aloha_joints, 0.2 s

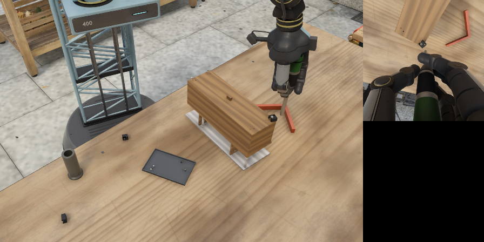R joints -11 43 22 74 -12 56 -98, 825 357 1056, 11 14 -98, -64 77 4, 24, tips 0 -19 176, 30 -3 174, 0 28 178, -30 1 177. Torso joints 506. Base. Camera 1377 -184 1638, -65 28 -71, 39 92 0
[-0.190, 0.759, 0.376, 1.285, -0.215, 0.979, -1.710, 0.15, 0.000, -0.019, 0.176, 0.030, -0.003, 0.174, 0.000, 0.028, 0.178, -0.030, 0.001, 0.177, 0.506, 0.000, 0.000, 0.000]

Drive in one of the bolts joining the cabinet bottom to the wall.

[-0.200, 0.758, 0.368, 1.287, -0.225, 0.978, -1.702, 0.06, 0.000, -0.004, 0.170, 0.030, -0.003, 0.173, 0.000, 0.008, 0.171, -0.030, -0.001, 0.176, 0.506, 0.000, 0.000, 0.000]
